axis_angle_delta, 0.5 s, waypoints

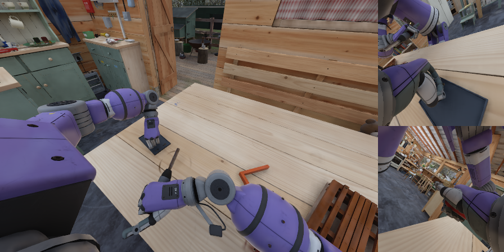R 174 202 91, -37 46 -81, -53 61 59, 0, tips 67 94 80, 21 33 69, 5 34 69, -11 32 66. L 382 410 10, -5 -5 -100, 68 73 -7, 0, tips 18 -41 106, 19 -53 107, 7 -45 63, -10 -43 56. Base. Head 35 43. Camera 170 48 501, 59 42 -69, 57 -82 0

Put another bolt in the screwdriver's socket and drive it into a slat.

right position: 0.1 0.0 0.1; rotation: -0.17 -0.99 0.00 0.3; thumb: -0.4 0.2 0.0; index: 0.0 0.0 -0.5; middle: 0.1 0.3 -0.8; ring: 0.0 0.4 -0.6
left position: 0.1 -0.1 0.9; thumb: 0.0 -0.4 -0.3; index: 0.1 0.5 -0.2; middle: 0.0 0.0 0.1; ring: 0.0 0.0 0.0
base: 0.0 0.0 0.0
head: 0.4 -0.1
